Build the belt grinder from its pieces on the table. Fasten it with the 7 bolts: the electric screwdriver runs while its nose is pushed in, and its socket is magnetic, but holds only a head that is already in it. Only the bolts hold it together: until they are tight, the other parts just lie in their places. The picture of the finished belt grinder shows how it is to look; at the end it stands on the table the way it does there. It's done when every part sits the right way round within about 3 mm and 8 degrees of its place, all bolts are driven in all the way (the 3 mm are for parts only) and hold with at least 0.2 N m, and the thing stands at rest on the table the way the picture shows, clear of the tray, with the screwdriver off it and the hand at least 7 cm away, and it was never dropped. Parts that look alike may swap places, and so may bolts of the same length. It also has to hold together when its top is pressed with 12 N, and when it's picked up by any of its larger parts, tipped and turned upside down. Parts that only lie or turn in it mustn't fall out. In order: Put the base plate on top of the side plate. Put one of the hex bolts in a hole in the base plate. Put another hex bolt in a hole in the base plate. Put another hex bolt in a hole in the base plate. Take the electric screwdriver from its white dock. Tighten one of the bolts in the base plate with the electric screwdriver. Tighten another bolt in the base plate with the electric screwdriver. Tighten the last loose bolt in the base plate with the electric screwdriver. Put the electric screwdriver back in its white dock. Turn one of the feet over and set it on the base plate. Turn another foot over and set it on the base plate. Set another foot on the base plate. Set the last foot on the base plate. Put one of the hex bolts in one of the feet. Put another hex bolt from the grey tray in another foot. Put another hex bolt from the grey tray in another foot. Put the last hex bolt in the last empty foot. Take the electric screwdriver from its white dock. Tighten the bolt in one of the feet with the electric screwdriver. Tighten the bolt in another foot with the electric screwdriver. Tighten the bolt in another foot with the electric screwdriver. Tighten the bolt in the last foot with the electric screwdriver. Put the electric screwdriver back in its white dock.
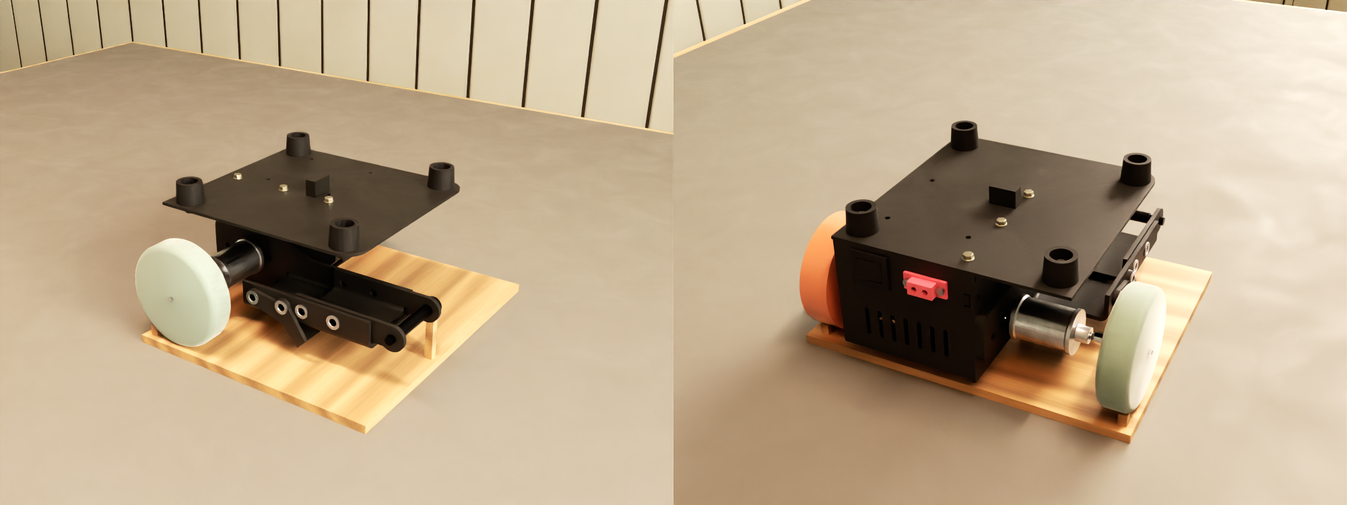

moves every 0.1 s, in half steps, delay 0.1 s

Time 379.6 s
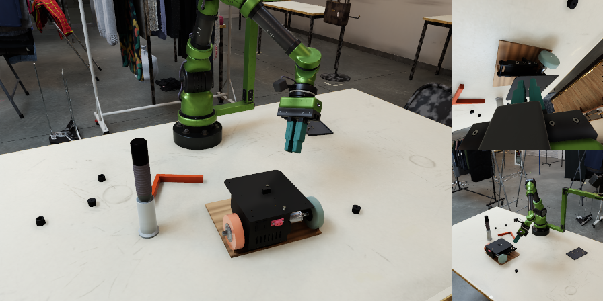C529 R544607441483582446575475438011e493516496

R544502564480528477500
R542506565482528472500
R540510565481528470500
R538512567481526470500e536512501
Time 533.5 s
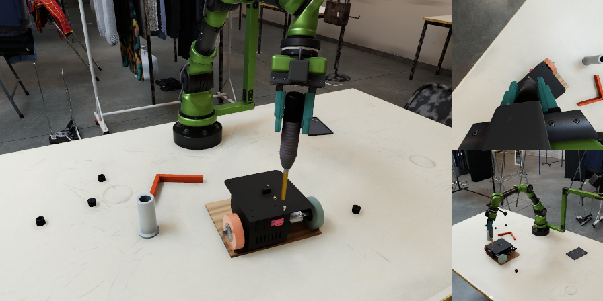C529 R531572396494594466402500518038e498523485

R505512493
R502506498
hold
hold
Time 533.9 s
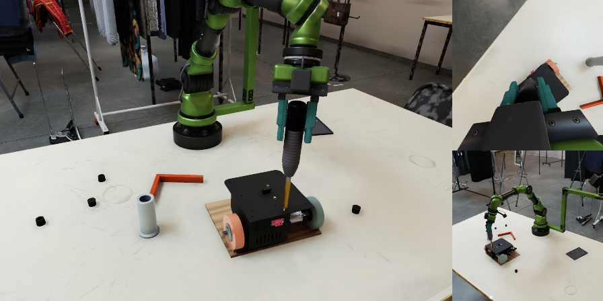C529 R532576394494594466402500518038e499524483

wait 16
R500502500
R500508500
R500510500
R500514502
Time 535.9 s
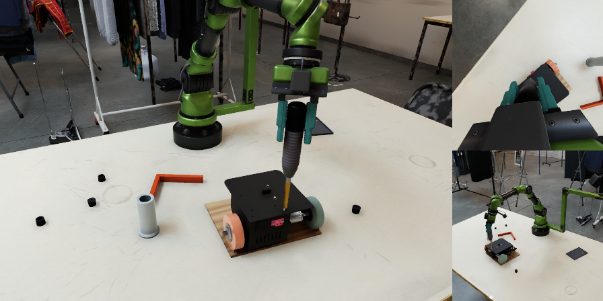C529 R532576394494594465402500518038e499524483

R500514502
R500514500502500500500
hold
R502514502
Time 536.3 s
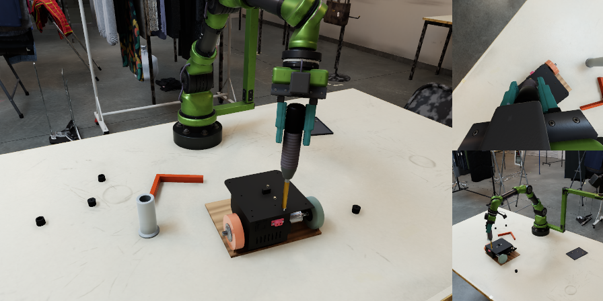C529 R531577394493594465402499518038e499524483

R500514500
hold
R500512500
R500514500
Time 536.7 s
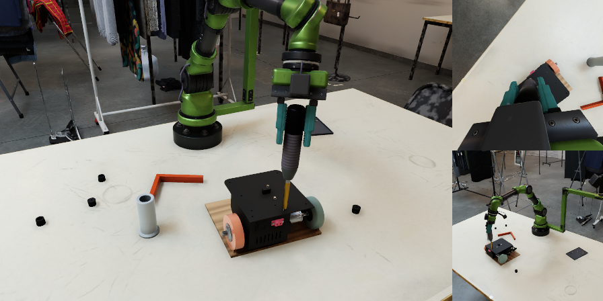C529 R532577394494594466402500518038e499524483

R500514500
hold
hold
hold
